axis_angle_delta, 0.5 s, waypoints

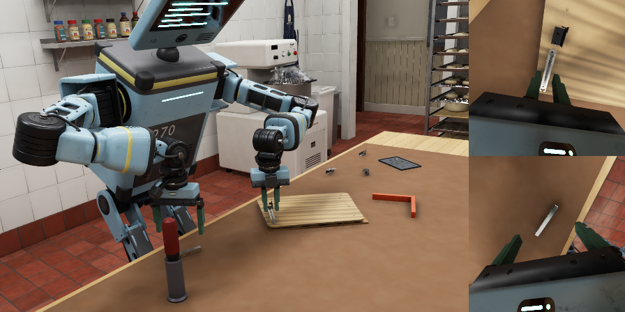R 360 -232 844, 0 0 -100, -89 -46 -1, 107. L 430 74 811, 1 0 -100, 72 70 1, 23. Base. Camera 1190 -922 1352, -64 71 -29, 75 65 -6

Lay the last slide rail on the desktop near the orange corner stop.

right position: 0.3 0.9 -0.7; rotation: 0.00 0.00 1.00 38.5; gripper: 7.3
left position: 0.0 0.0 0.0
base: 0.0 0.0 0.0
